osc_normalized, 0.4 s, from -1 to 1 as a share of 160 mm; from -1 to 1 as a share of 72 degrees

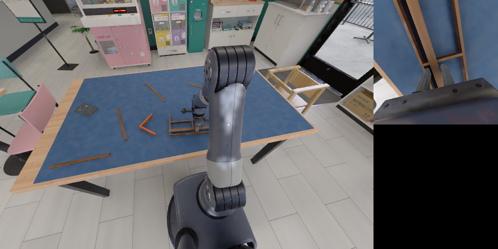R 457 -19 32, -1 1 -100, 99 -11 -1, 28. Base. Camera 13 138 687, 59 -12 -80, -20 -98 0

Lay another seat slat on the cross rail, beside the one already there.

[0.003, 0.007, 0.017, 0.000, 0.000, 0.000, 0.58, 0.000, 0.000, 0.000]
